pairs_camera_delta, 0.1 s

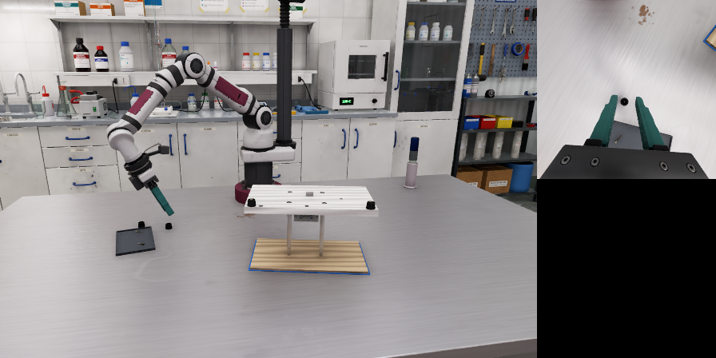R -292 86 1083, 38 80 46, 51 23 -83, 32. Camera 449, -1 -96 -28

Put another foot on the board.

position x=-1 y=+14 z=+5 rotation rx=+0.4 ry=-0.6 rz=+0.3
